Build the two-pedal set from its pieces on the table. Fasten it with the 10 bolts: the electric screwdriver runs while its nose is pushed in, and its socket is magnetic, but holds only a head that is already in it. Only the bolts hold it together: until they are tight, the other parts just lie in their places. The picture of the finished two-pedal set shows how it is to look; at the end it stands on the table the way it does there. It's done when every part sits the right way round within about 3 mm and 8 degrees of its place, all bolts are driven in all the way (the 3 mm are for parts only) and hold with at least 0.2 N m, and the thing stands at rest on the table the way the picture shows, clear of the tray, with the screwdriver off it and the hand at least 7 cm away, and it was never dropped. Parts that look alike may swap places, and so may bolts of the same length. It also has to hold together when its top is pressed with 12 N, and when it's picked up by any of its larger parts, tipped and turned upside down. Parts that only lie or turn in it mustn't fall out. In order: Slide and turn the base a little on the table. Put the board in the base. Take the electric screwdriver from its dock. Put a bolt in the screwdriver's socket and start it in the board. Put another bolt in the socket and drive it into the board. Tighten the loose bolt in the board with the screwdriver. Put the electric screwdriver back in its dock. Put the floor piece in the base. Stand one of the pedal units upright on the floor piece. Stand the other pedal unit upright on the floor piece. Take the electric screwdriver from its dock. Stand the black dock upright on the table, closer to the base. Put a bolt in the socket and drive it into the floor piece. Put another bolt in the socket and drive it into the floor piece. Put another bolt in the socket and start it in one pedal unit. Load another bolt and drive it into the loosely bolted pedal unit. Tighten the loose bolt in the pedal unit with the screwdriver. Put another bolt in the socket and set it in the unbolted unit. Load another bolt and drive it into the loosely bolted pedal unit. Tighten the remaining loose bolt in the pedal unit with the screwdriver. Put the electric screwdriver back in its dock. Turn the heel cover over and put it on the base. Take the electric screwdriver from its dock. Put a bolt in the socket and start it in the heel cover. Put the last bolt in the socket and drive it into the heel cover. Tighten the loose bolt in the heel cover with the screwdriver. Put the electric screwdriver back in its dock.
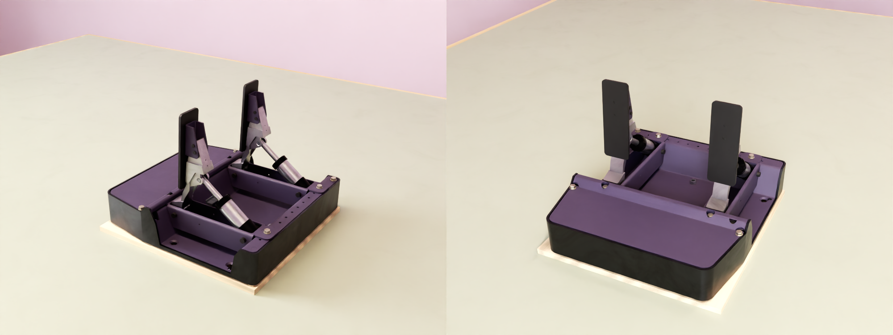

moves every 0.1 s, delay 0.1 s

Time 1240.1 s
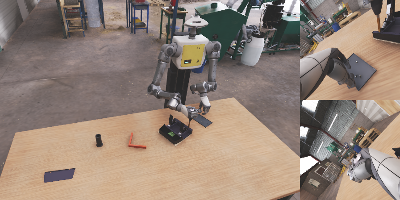C536 R602728537600499498498498400000t522561616i521538576m506537576r490534570e517750642 L622768582493600497461499592007t517466622i519433623m507453580r489457571e661754673

R502490500500504501500
R501488499500505501500
R500488500
R501490501
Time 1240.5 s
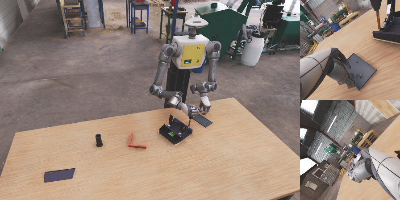C536 R602725536600500493493498400000t522561616i521538576m506537576r491534570e521752644 L622768582492600497461499592007t517466622i519433623m507453580r489457571e661754673

Rm500509487
hold
Rr499511489
Ri500508485
hold
hold
Rm499509488
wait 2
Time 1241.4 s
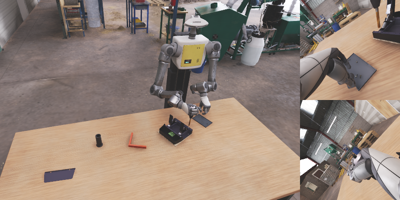C536 R602723536600499493493498400000t522561616i521538576m506537576r490534570e523752643 L622768582493600497461499592007t517466622i519433623m507453580r489457571e661754673

hold
hold
hold
hold
Rm500509487
hold
Ri501508485
hold
hold
hold
Rm501509488
hold
hold
Rr499511490
hold
hold
hold
Rm500509487
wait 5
R500495502
R501491502
R501481502499499501500m499509487
R500469501
R498458501500499500500
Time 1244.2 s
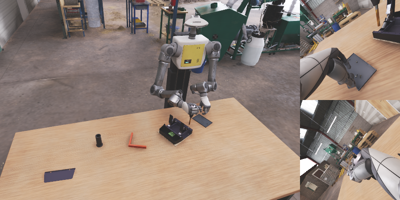C536 R602720537600499494494498400000t522561616i521538576m506537576r490534570e523752643 L622768582493600497461499592007t517466622i519433623m507453580r489457571e661754673

R497451500500498501500
R497446499
R496445497499498501500
R493452495500495500500
